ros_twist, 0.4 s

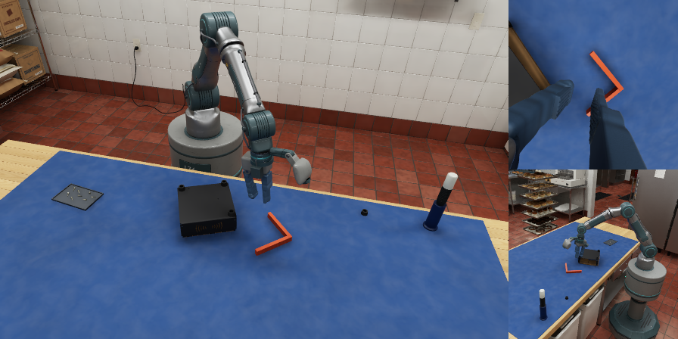R 507 378 134, 5 13 -99, 24 96 14, 30. Base. Camera 1373 520 884, -79 -16 -59, -23 97 3

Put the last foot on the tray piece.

twist: {linear: {x: -0.087, y: 0.197, z: 0.002}, angular: {x: 0.00, y: 0.00, z: 0.00}}
gripper: {position: 0.030}
cmd_vel: {linear: {x: 0.000, y: 0.000}, angular: {z: 0.000}}
